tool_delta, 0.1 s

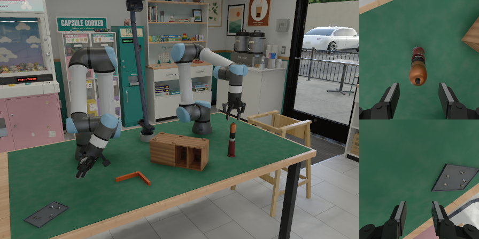R -446 646 1146, -47 85 -24, -15 -35 -93, 36. L 314 508 1564, 0 100 -1, -98 0 -19, 55. Camera 758, 0 32 95, 100 0 0

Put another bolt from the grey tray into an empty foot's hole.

R487533539493492471500 L500500500500500500500
